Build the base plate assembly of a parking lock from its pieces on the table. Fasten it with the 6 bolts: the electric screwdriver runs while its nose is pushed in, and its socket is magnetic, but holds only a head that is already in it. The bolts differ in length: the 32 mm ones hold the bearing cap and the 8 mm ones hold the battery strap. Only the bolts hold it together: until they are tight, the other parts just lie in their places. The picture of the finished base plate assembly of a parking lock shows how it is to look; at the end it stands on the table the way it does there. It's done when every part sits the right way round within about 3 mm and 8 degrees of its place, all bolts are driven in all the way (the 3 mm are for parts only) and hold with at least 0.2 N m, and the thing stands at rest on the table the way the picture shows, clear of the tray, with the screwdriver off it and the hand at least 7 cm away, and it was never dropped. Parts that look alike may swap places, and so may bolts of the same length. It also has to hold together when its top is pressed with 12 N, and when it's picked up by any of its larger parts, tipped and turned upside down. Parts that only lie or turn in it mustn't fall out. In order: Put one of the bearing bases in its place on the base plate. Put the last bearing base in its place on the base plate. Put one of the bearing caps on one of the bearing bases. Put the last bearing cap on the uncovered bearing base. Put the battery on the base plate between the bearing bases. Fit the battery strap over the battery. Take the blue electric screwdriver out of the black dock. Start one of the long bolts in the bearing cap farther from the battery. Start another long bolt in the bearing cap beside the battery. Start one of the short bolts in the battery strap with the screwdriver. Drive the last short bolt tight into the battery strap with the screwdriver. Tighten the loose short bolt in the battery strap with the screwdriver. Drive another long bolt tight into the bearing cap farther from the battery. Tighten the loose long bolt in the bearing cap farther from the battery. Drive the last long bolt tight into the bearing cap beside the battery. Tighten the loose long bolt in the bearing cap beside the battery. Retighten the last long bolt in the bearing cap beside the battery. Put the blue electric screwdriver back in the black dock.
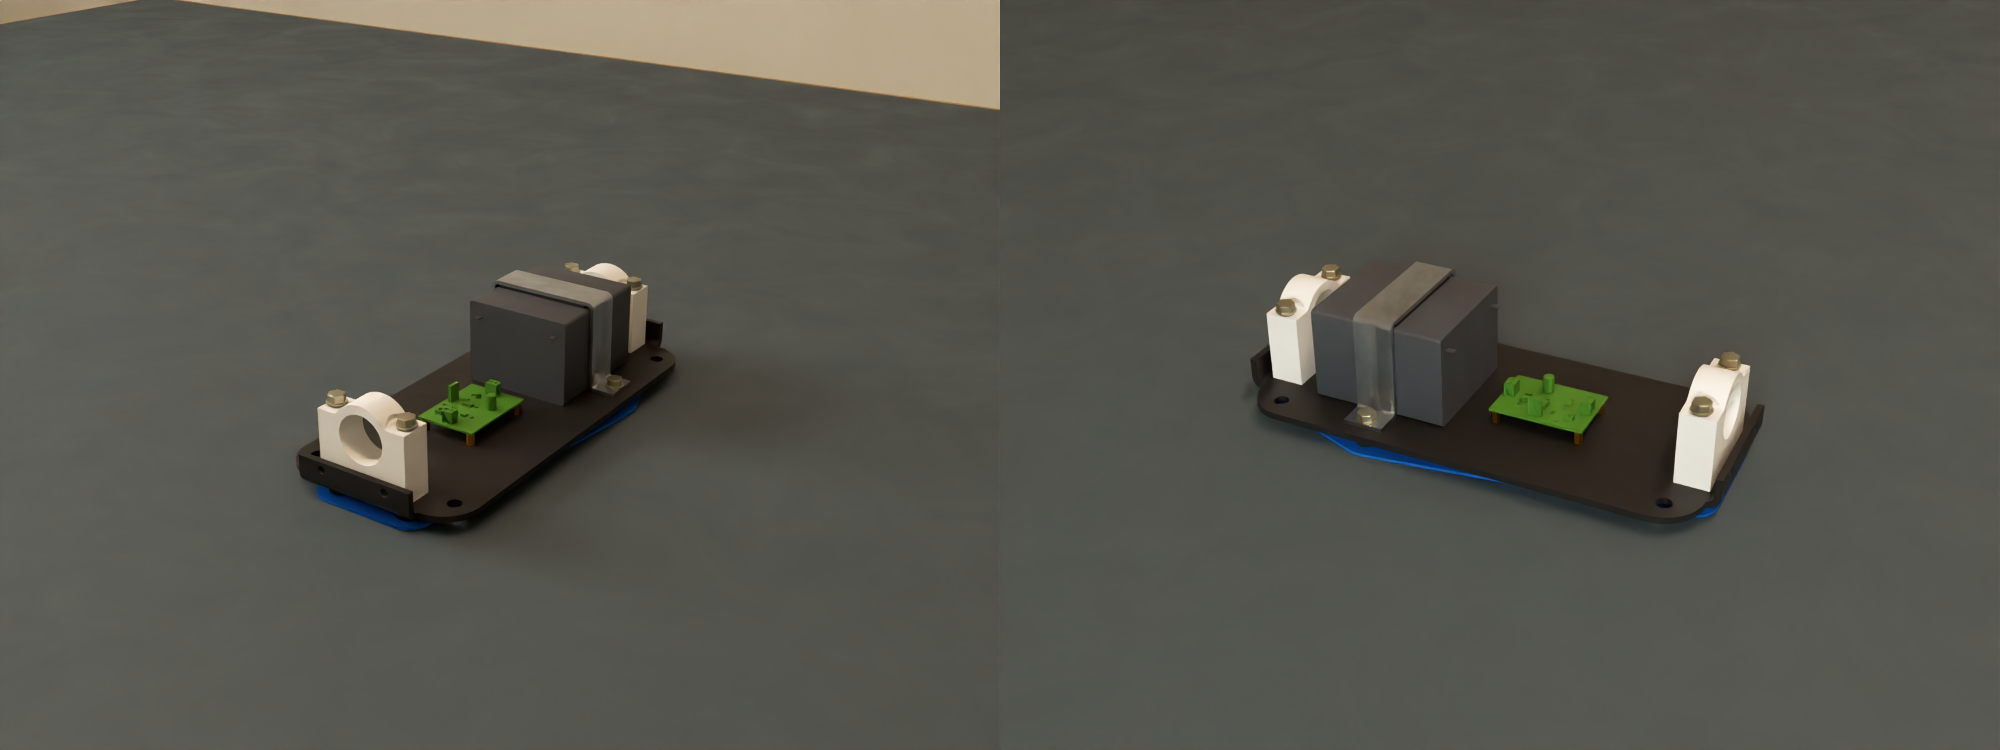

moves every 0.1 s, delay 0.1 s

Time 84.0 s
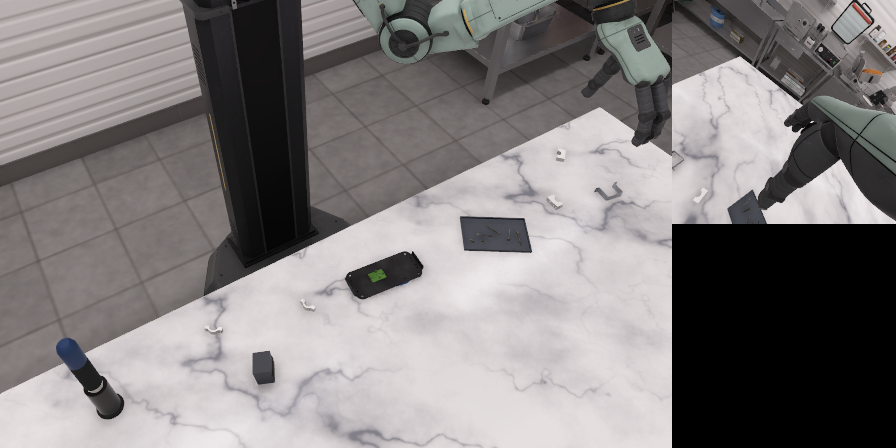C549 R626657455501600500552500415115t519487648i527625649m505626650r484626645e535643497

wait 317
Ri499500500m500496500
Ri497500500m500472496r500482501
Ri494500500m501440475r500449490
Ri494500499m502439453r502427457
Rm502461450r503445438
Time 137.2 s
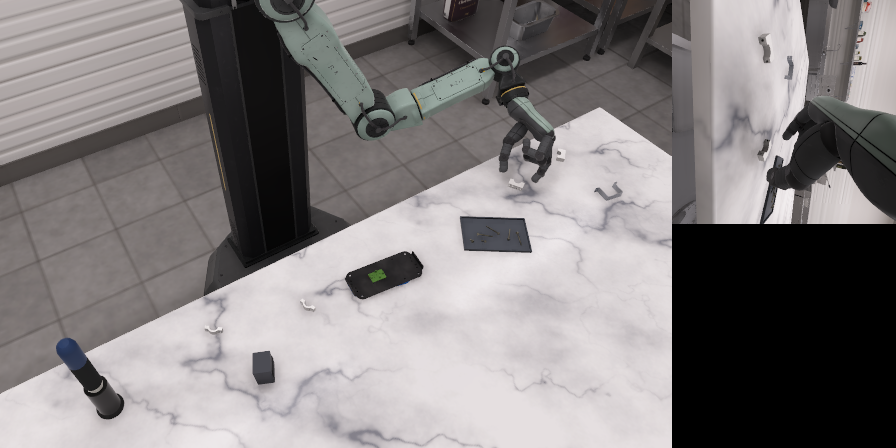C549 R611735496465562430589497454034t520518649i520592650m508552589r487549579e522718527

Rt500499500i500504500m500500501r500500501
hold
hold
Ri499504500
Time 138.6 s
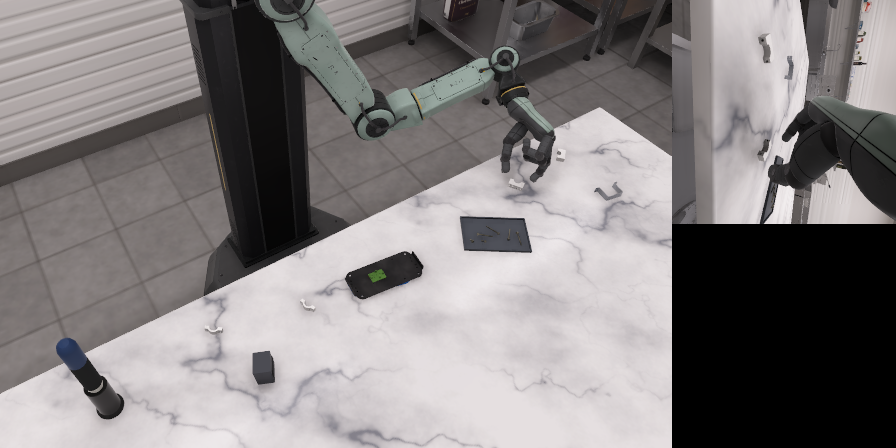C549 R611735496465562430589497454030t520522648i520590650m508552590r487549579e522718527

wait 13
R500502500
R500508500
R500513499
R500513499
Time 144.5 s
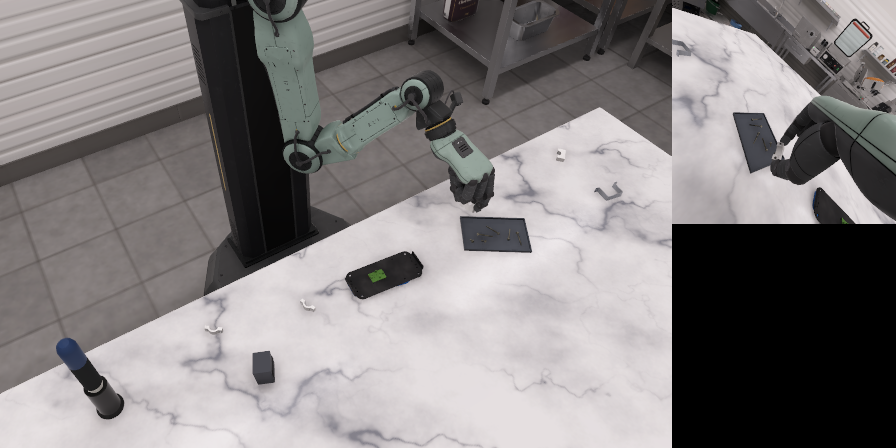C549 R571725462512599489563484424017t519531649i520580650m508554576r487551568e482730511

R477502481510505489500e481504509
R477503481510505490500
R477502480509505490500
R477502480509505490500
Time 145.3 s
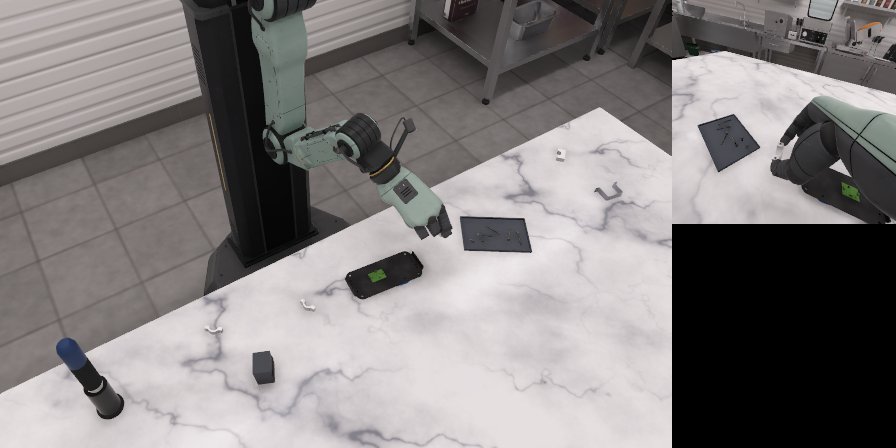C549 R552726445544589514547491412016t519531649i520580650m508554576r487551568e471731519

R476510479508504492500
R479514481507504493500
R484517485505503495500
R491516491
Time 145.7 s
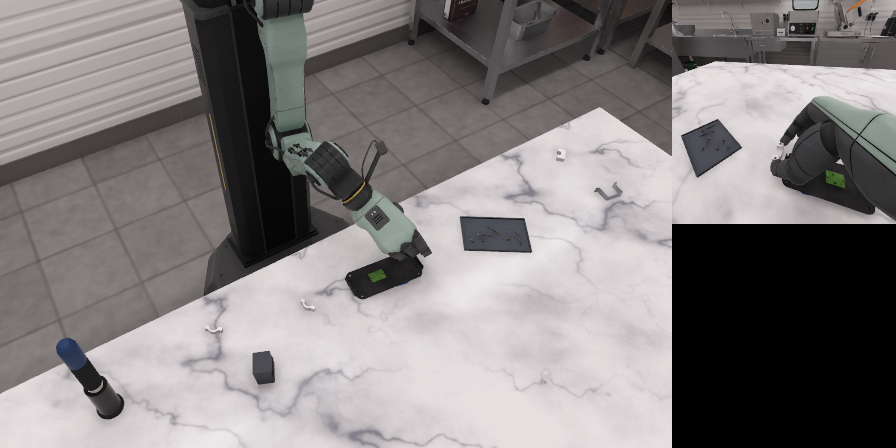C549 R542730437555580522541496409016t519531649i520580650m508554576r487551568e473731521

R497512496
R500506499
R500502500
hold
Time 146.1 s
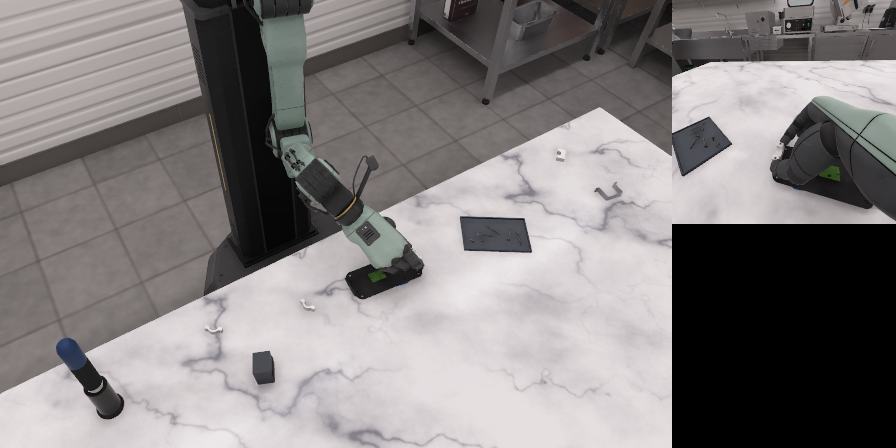C549 R540736434557579522540497408016t519531649i520580650m508554576r487551568e473730523

hold
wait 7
Rt500508498
hold
hold
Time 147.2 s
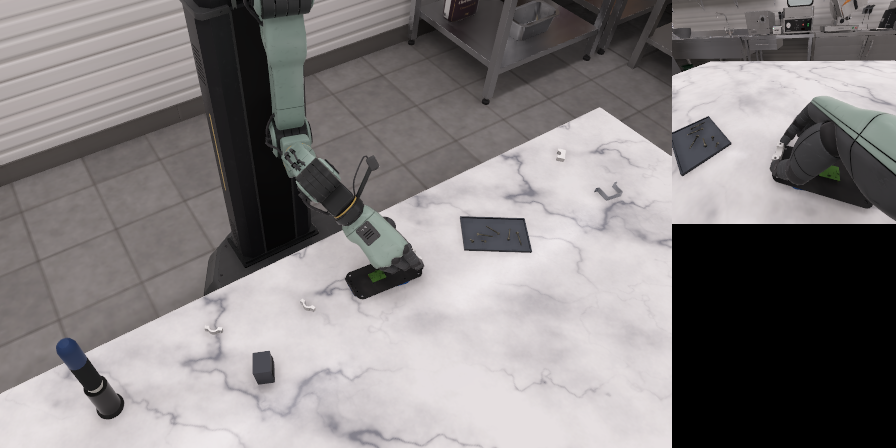C549 R540736434557579522540497408016t519531649i520580650m508554576r487551568e473730523

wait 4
Rt501508499
hold
hold
R500500500501500499500
hold
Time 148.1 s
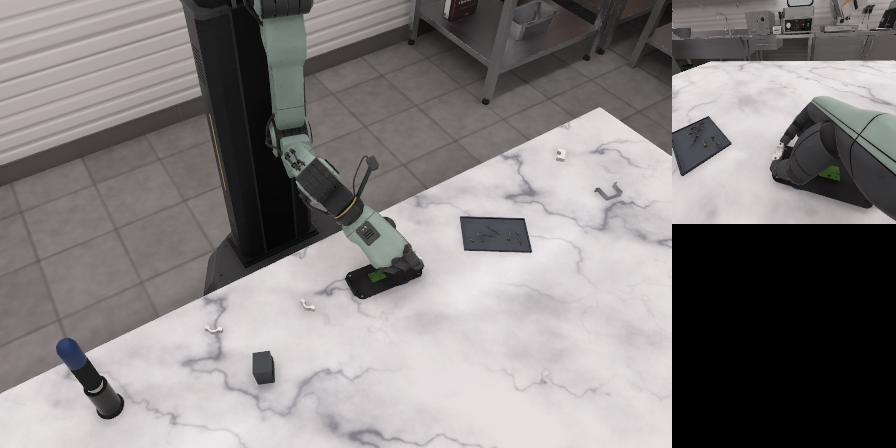C549 R540736434557579522540497408016t519531649i520580650m508554576r487551568e473730523

R500500500500500500500
hold
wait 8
R499502500501500500500
R499506500503501499500
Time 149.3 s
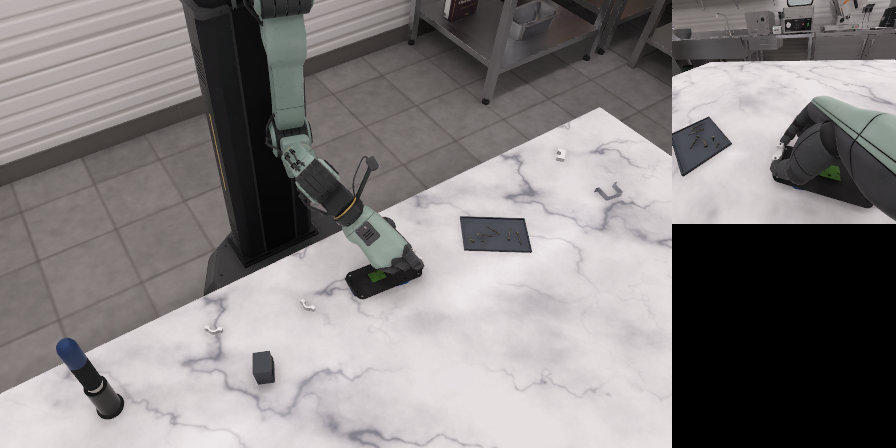C549 R540736434557579523540497408016t519531649i520580650m508554576r487551568e473730523

R500507500
R500505500t502509498
R500504500
R500504500
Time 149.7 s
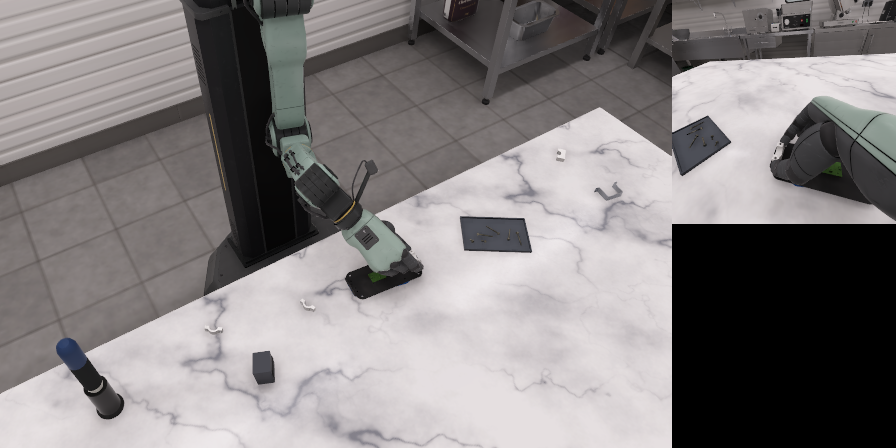C549 R540738434558577524539499408016t519531649i520580650m508554576r487551568e473730523

R500503500t501508498
hold
Rt500508498
hold
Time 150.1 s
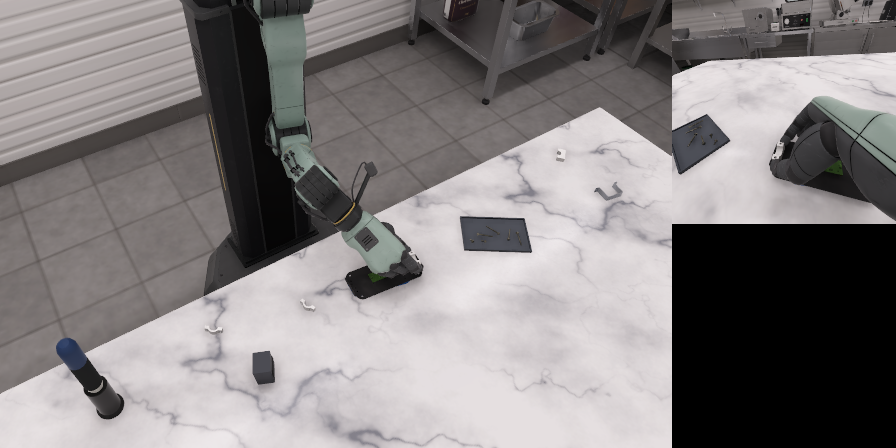C549 R540739434558577524539499408016t520532649i520581650m508554576r487551568e473730524

hold
hold
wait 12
Rt500506499i501495499
Rt500502500i500499500
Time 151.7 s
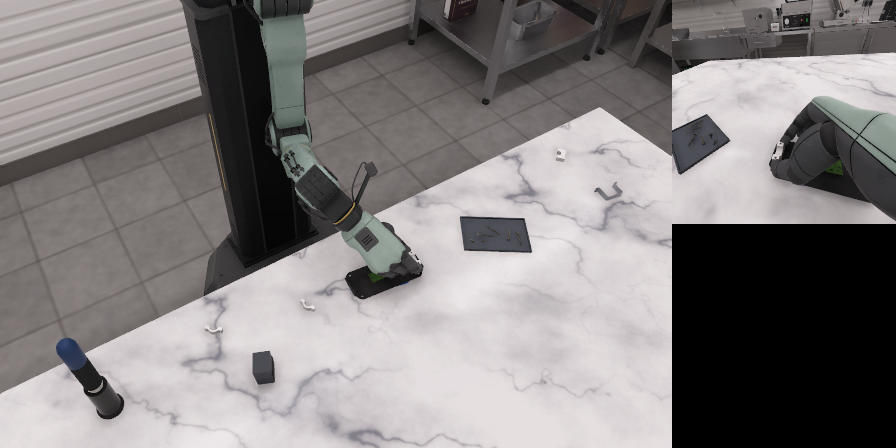C549 R540739434558577524539499408016t519531648i520580650m508554576r487551568e473730524

Rt500499500i500501500
hold
Rt500499500i500501500
Rt500499500i500501500
Rt500497500i499503500
Rt500494500i499505500m500499504r500499504
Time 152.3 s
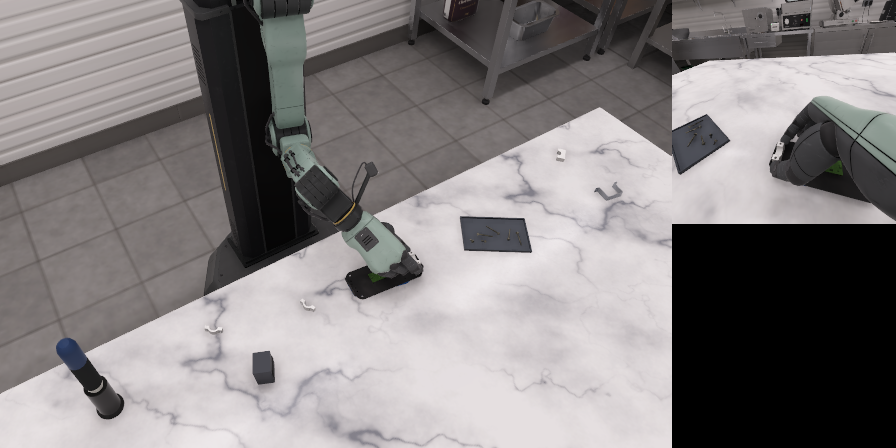C549 R540739434558577524539499408020t519529649i520583650m508554576r487551568e473730524

Rt501495500m500498508r500499506
Ri500503500m500498509r500499506
Rm500500507r500499506
Rm500501506r500499506
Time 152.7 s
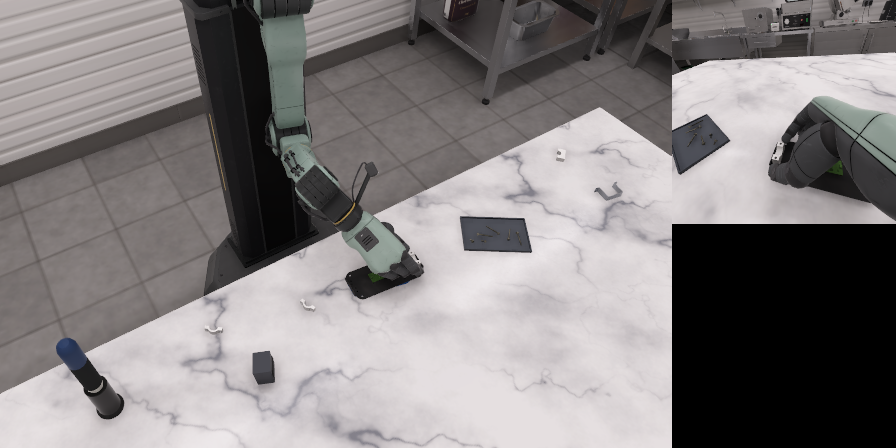C549 R540739434558577524539499408026t520524649i519588650m508551584r487550574e473730524

Rm500500503r500499505
Rm499500503
hold
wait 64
R502494501
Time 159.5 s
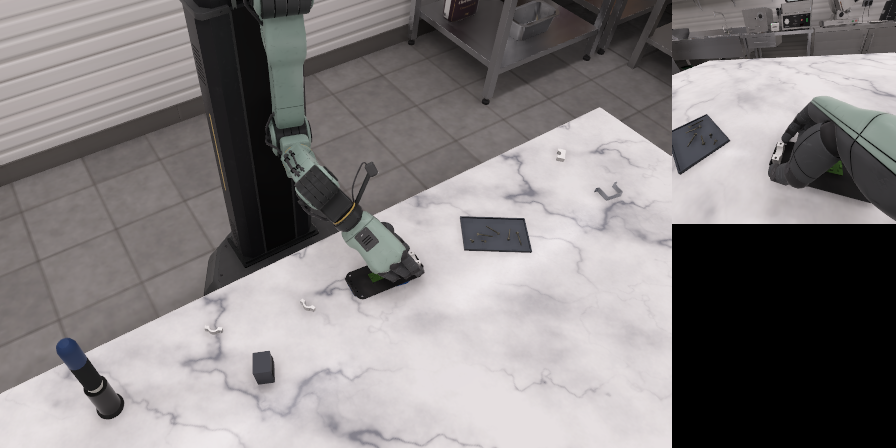C549 R540739434558577524539499408027t520524649i520588650m508552590r487549580e473730524

R505485504
R513478511497497500500
R523475520492492500500
R528478526488488499500
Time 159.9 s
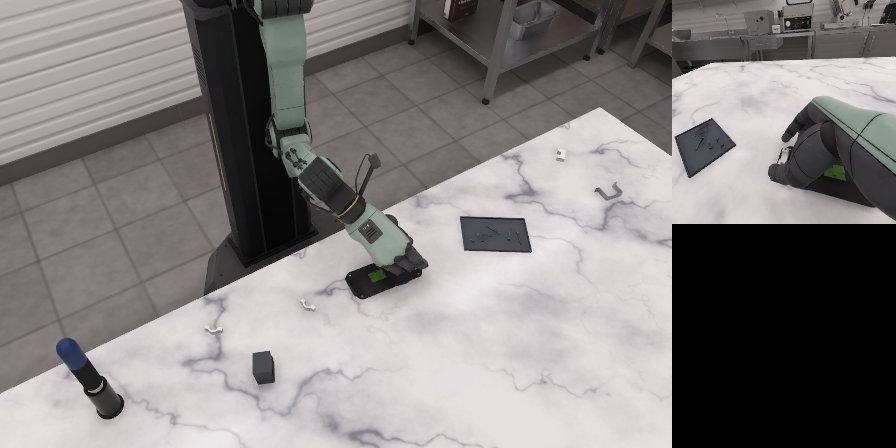C549 R542734437558578524541498409027t520524649i520588650m508552590r487549580e472730523

R530485528487487498500
R529491527487487498500t500498500i500502500
R527494524486487498500
R526496523486487498500
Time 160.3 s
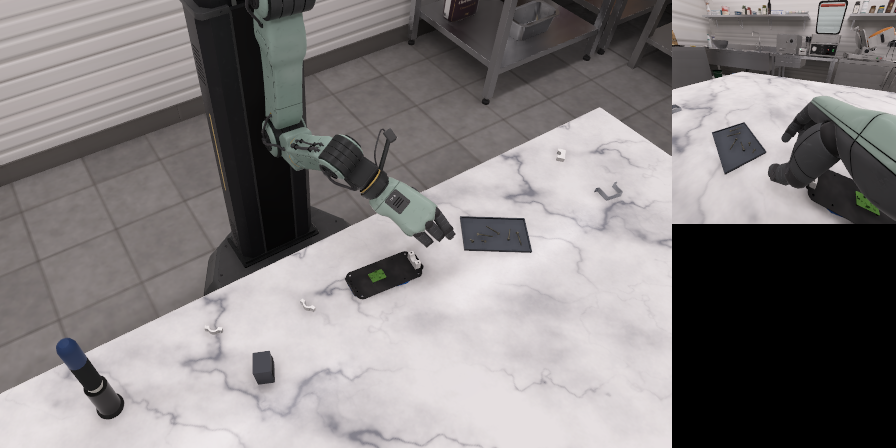C549 R555726448555582518556481420027t520524649i520589650m508552590r487549580e469730525

R525498522487487498500
R524499522487487499500
R523499520487487499500
R522500520486487498500
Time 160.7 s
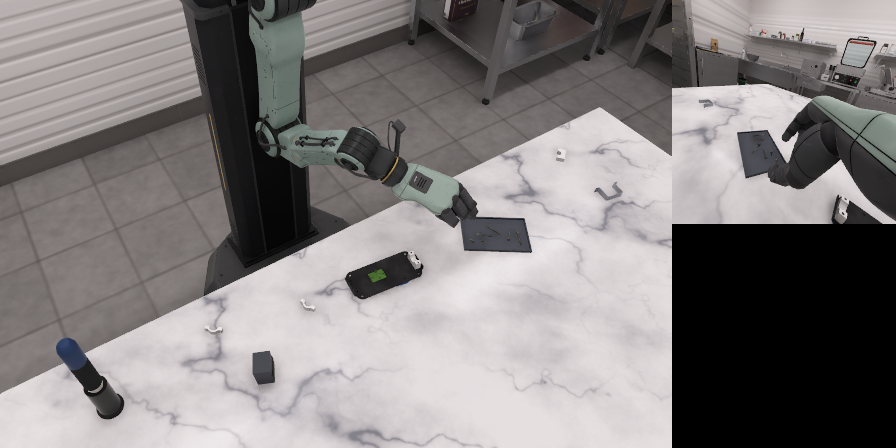C549 R566725457552584511570465438030t520522649i520590650m507552590r487549580e466730525

R521501520486487498500
R521501521487487498500
R521500520487487498500
R521500518487487498500
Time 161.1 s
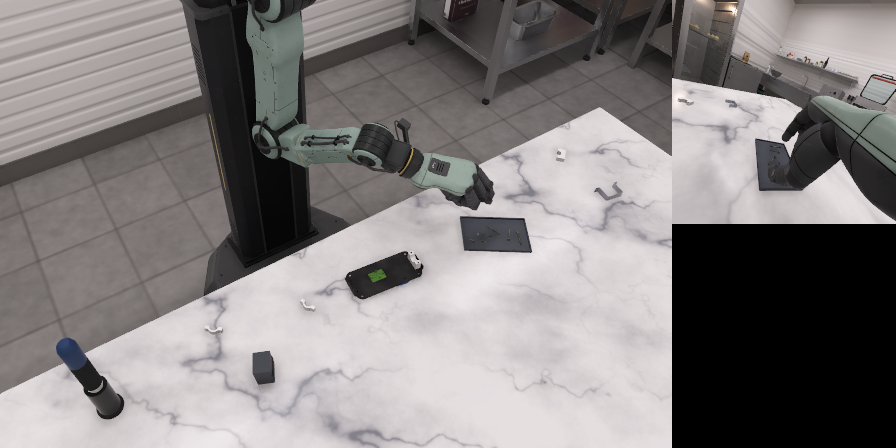C549 R576725466552585504579453461030t520522649i520590650m507552590r487549580e465730523

R521500517487487498500
R520500517487487499500
R520500518486487499500
R520500518486487498500
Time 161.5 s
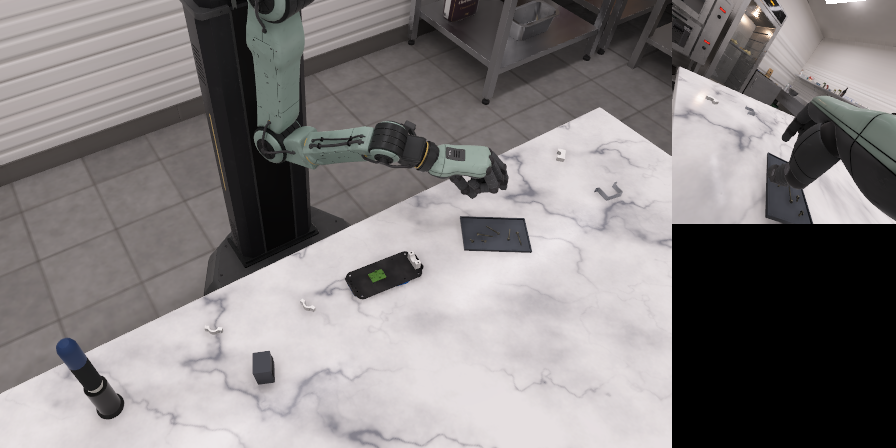C549 R585725473553585496584447488030t520522649i520590650m507552590r487549580e467730520

R519500518487487498500
R519500517487487499500
R519500517487488499500
R520500518487488499500
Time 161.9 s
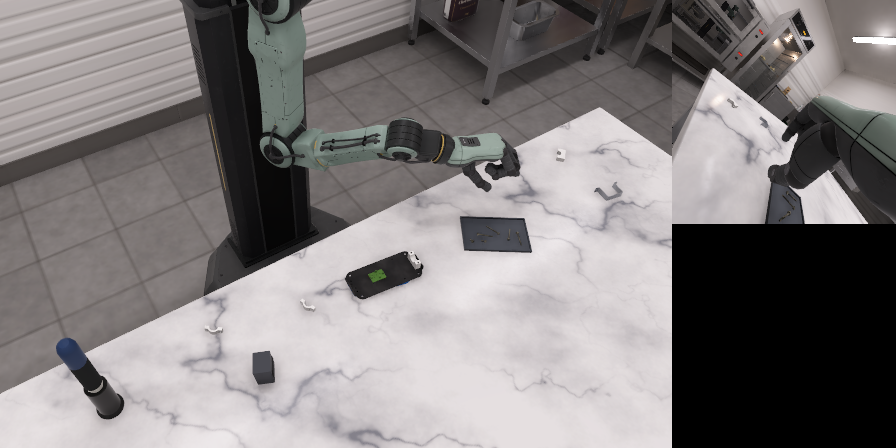C549 R594725480556582489583446516030t520522649i520590650m507552590r487549580e471731516

R519499518487487499500
R519500518487487499500
R520501518487487499500
R521500519487487499500
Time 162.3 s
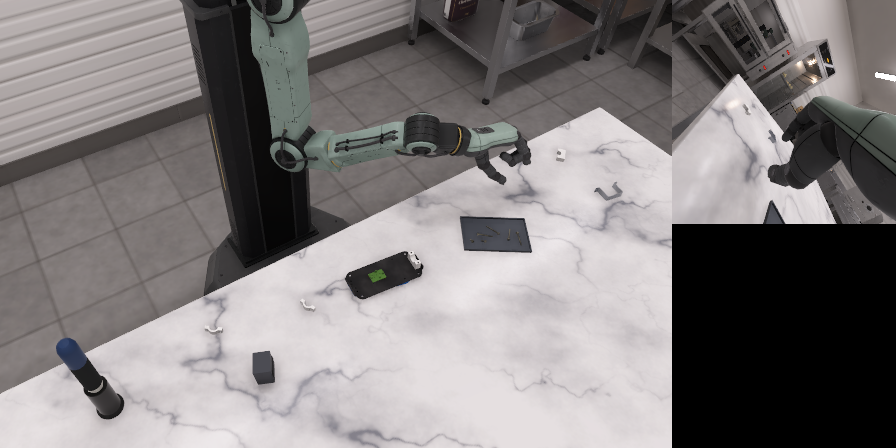C549 R603725488559579483577451542030t520522649i520590650m507552590r487549580e477731513

R520499519487487499500
R521500520487487499500
R523501520487487499500
R524502520487487499500
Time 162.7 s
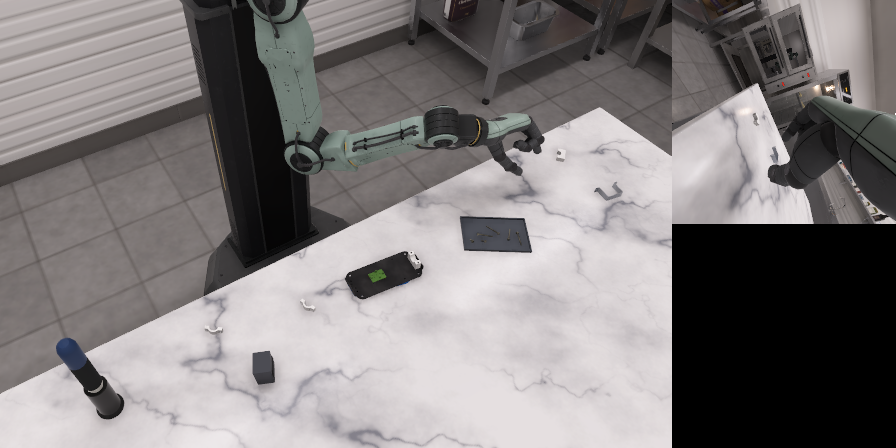C549 R613724496564574479566462565030t520522649i520590650m507552590r487549580e486730510

R524502520487487499500
R524502522487487499500
R526502524487487499500
R528505526487487499500
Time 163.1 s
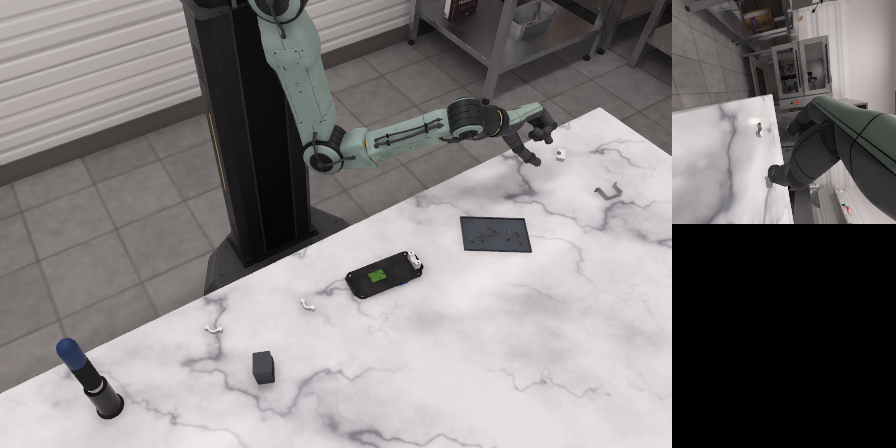C549 R624725505569569477551476583030t520522649i520590650m507552590r487549580e497728509

R530508527487487499500
R527512525489489499500
R522516519492492499500
R513516512495495499500
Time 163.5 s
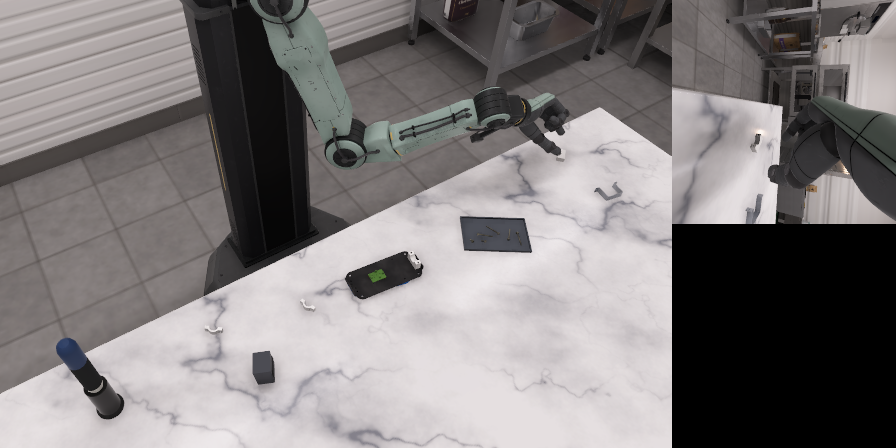C549 R637728517574563477534493594030t520522649i520590650m507552590r487549580e509725510

R505515505
R501510501
hold
hold
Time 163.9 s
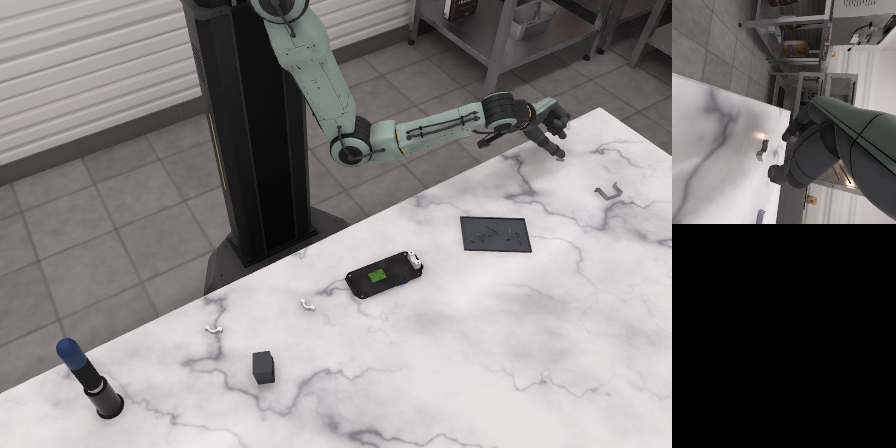C549 R641735520576562478530498595030t520522649i520590650m507552590r487549580e511724510

hold
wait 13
R500502500
R500507500
R500512500
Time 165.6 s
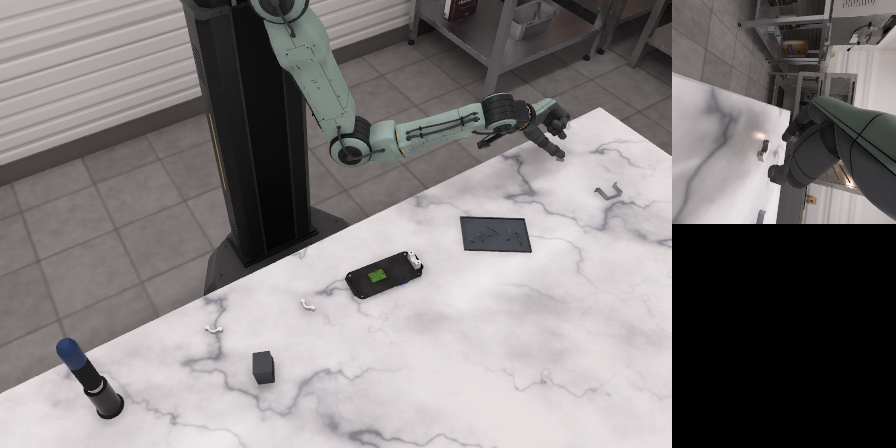C549 R641735520576562478530497595030t520522649i520590650m507552590r487549580e510724510

R500512500
R500511500
R500509500
R500507500
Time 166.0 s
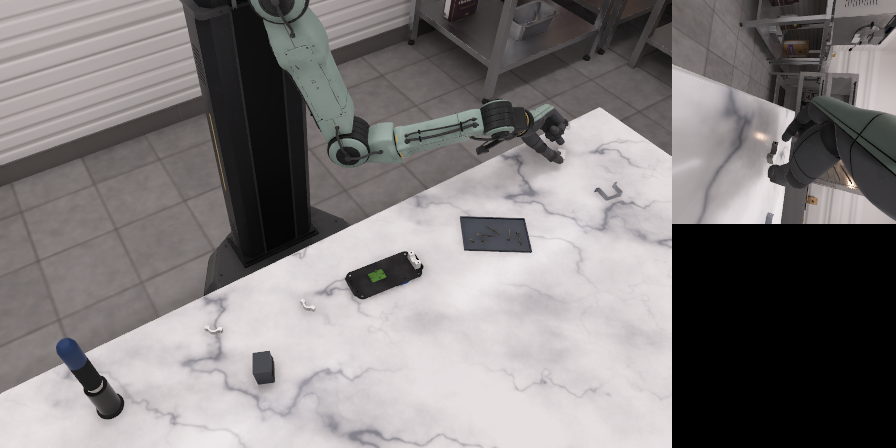C549 R641740520575562478530497595030t520522649i520590650m507552590r487549580e509725511

hold
hold
Rt500501500i500499500
Rt500505500i500496500
Rt500508500i500492500
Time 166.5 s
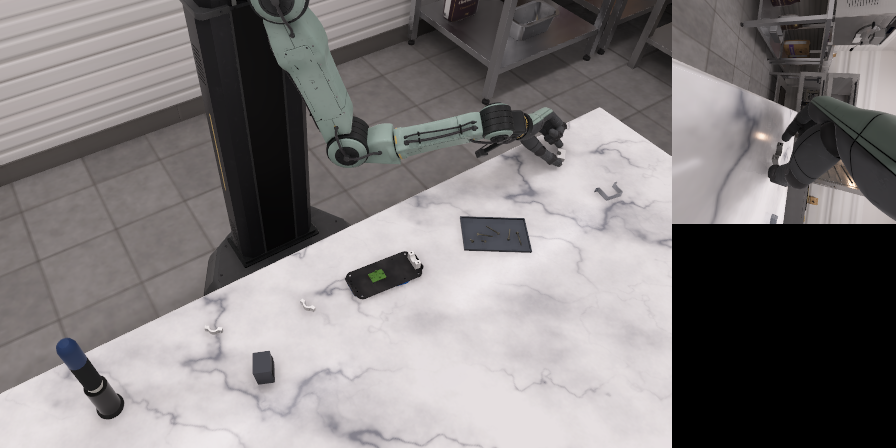C549 R641742520576562478530497595029t519522649i520590650m507552590r487549580e509725511

Rt500511500i500490500
Rt500511500i501489500
Rt500503499i500496499m500500499r500500499
Rt501505498i501493498m501500496r500500496
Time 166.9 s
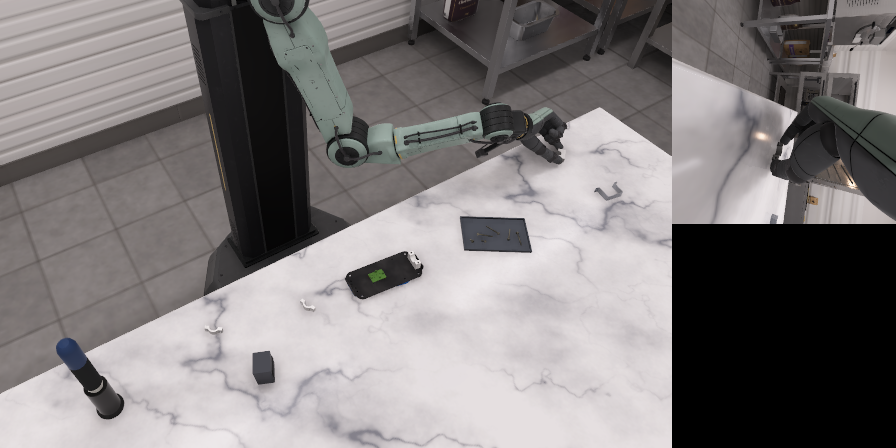C549 R641742520576562478530497595016t519531649i520582651m507552590r487549580e509725511

Rt501506498
Rt501508499i501493499m500500496r500500496
Rm500500496r500500497
Rm500500496r500500497
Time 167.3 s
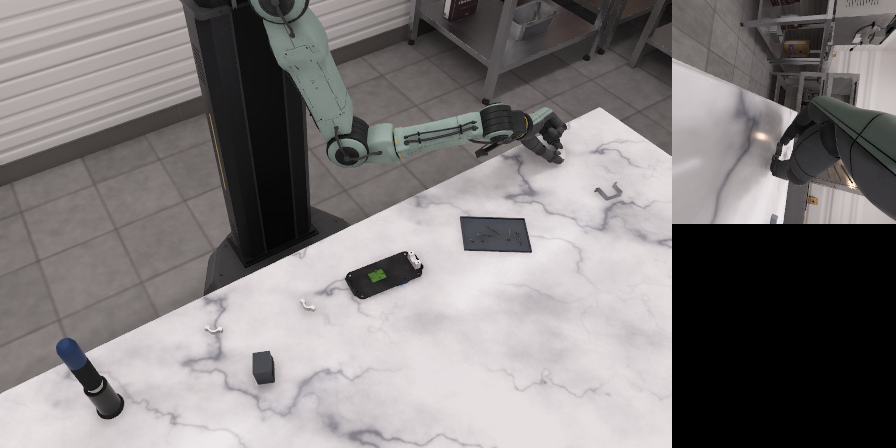C549 R641742520576562478530497595016t519531648i521581650m508552585r487549575e509725511

Ri501492498m500500496r500500497
Rm500500496r500501497
Rm500500496r500501497
Rm500500496r500501497
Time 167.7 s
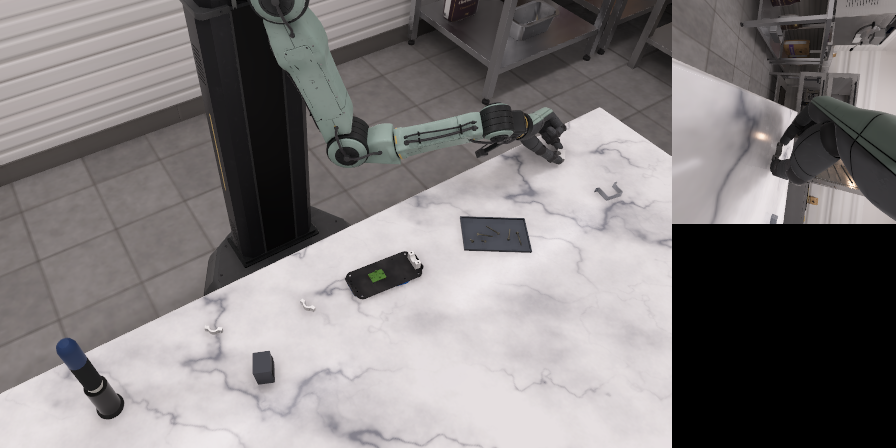C549 R641742520576562478530497595016t519531649i521580650m508552580r487550571e509725511

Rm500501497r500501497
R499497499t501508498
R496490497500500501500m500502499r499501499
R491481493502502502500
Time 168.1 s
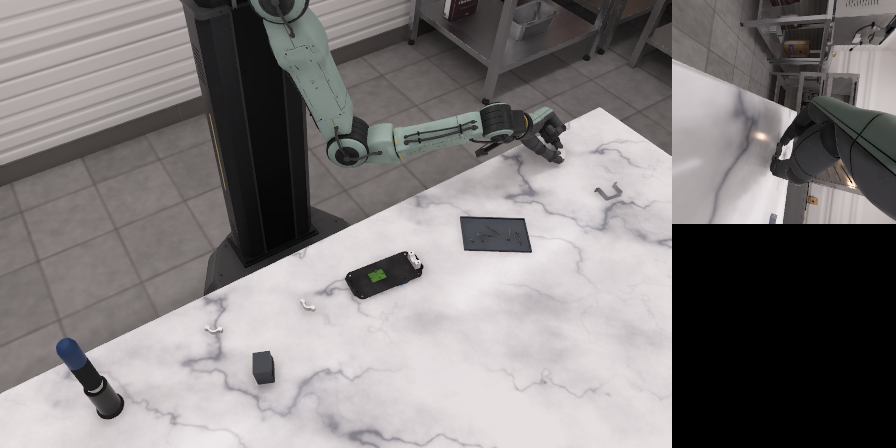C549 R640741520575562478530497595016t519531649i521580650m508553576r487551568e509725511

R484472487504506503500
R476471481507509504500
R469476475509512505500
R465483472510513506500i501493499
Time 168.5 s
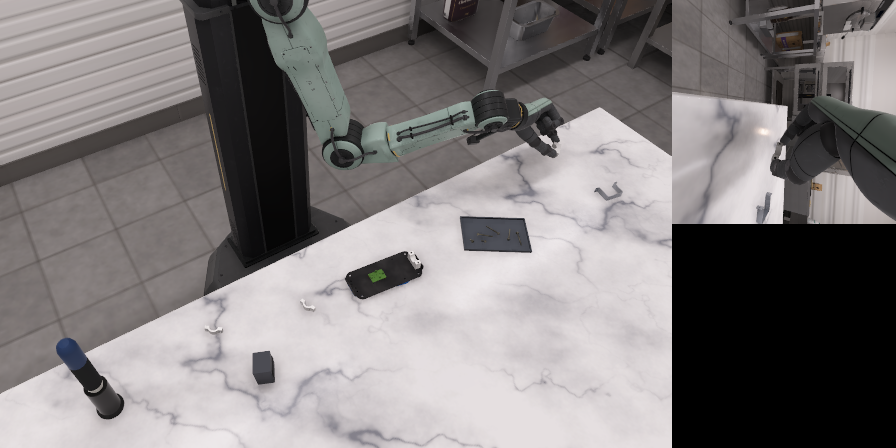C549 R632730513570567476540491591017t520531649i521580650m508554576r486551568e506726509

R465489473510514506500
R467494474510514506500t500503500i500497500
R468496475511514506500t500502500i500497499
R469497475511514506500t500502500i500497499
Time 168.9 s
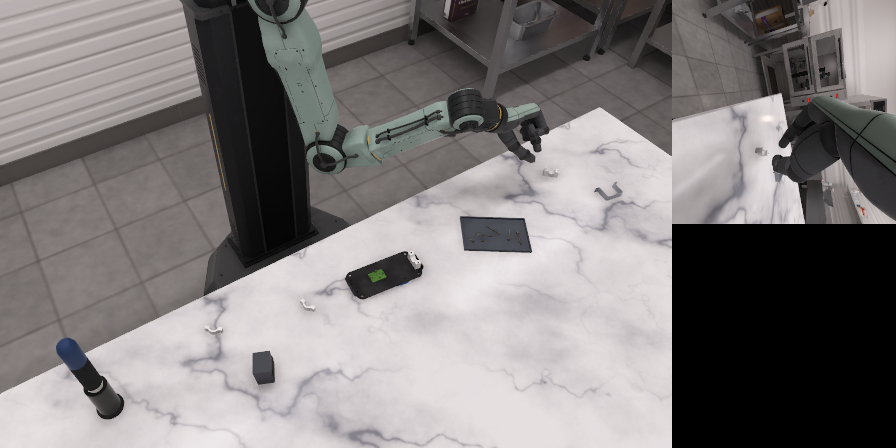C549 R614725500558578475560481577005t520539647i521573649m508554576r486551568e495729508

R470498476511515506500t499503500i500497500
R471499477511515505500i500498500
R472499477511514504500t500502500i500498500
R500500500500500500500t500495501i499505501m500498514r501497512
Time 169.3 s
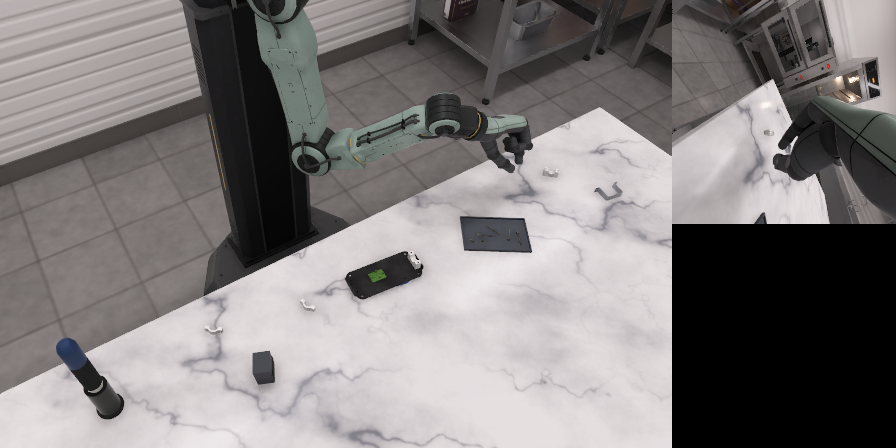C549 R602725491548585477575474561001t520542647i522570649m508554576r486551568e489730509

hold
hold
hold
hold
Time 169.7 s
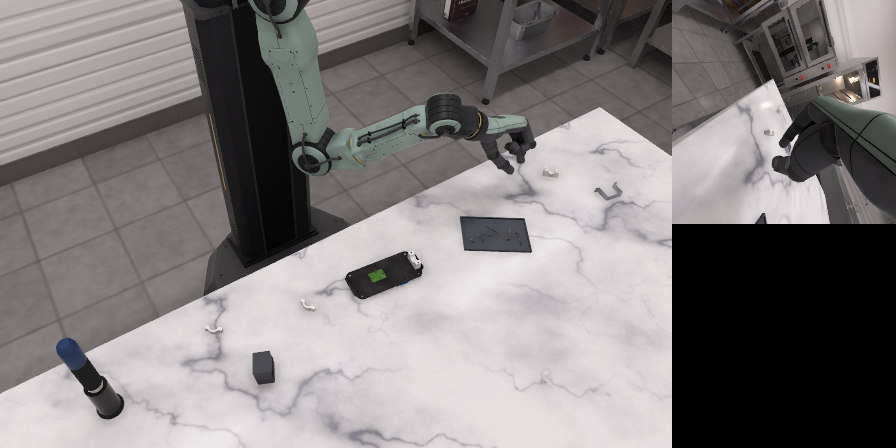C549 R604725493549584476573475563007t520537648i521575650m508552589r487548579e489730509

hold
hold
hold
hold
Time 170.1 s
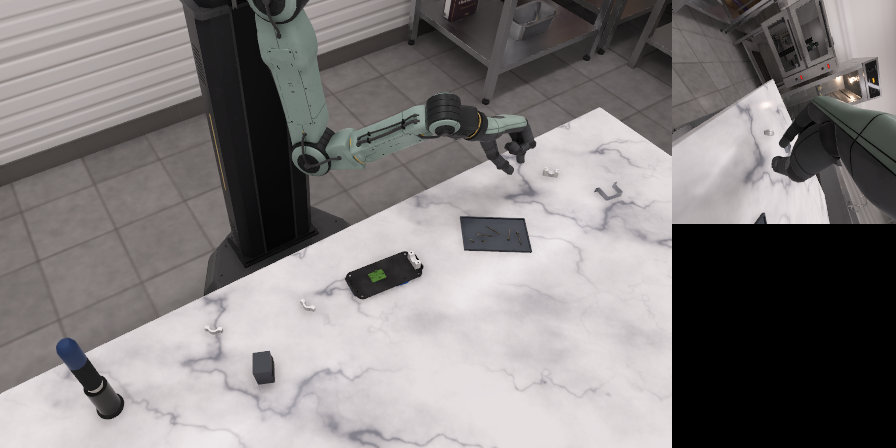C549 R604725493549584476573475563008t520537648i521575650m508552589r487548580e489730509

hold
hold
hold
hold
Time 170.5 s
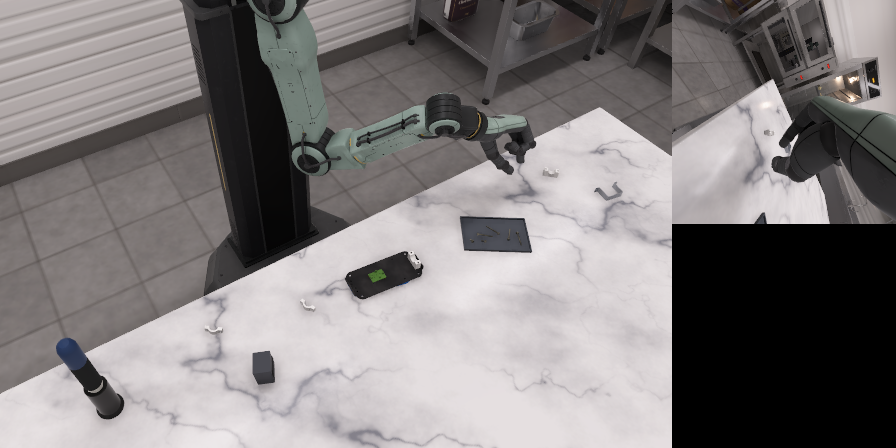C549 R604725493549584476573475563008t520537648i521575650m508552589r487548580e489730509

hold
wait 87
R501500501
R508500504
R517500507499502500500
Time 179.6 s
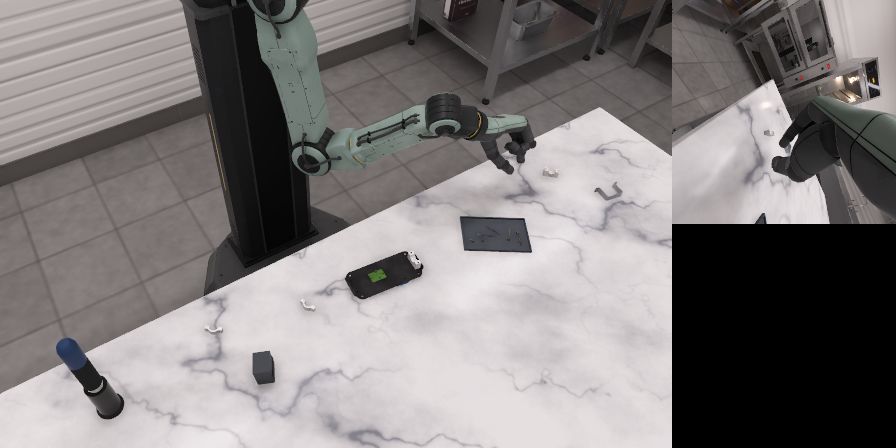C549 R604725493549584476573475563008t520537648i521575650m508552589r487548580e489730509

R521501509497508501500
R521501510494513502500
R519500510492515502500
R516499509492516502500t500497500i500503500
